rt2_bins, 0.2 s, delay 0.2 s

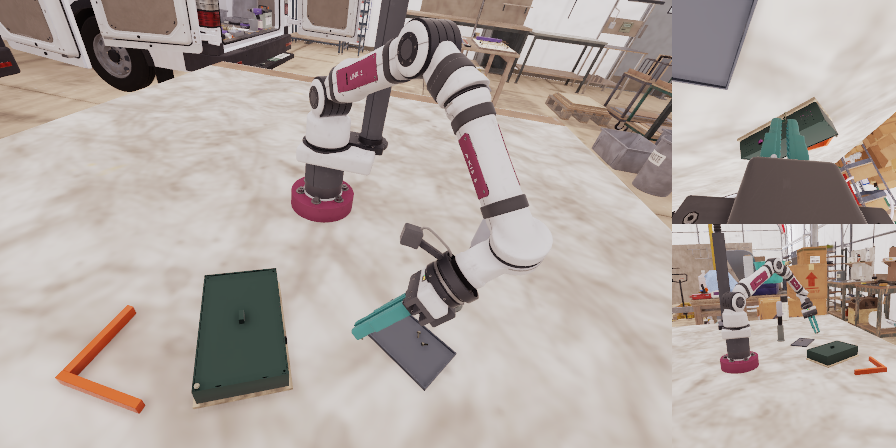R 415 172 847, 15 -62 -77, 94 -14 30, 6. Camera 697 155 1258, -78 -12 -62, -23 97 10

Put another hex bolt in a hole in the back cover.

0 143 118 129 96 147 145 255
